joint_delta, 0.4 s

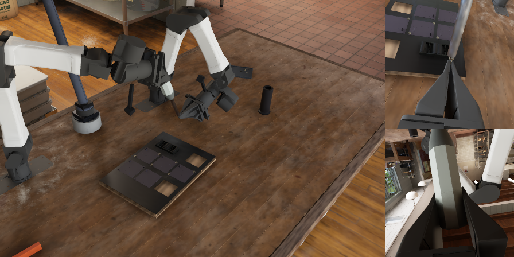R joints 46 0 99 12 43 -19, 290 98 275, -8 96 -25, -99 -9 -4, 34. L joints -15 16 132 63 26 57, 289 185 93, 0 -92 -38, -100 -1 3, 2. Camera 1034 -653 883, -51 62 -60, 75 66 4

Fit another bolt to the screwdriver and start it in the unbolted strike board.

R500500500501500500490 L508495495497504509498
